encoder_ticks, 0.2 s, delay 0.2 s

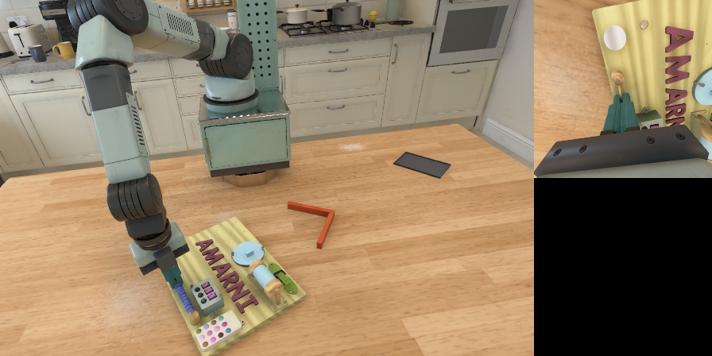R joints 37 61 22 97 -32 32 -23, 455 -197 37, -4 8 -100, -42 90 8, 3. Camera 945 -31 575, -84 8 -54, 13 99 -7
2472,2743,2295,3153,1689,2408,1791,3

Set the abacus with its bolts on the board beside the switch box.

2469,2747,2293,3152,1688,2404,1793,0
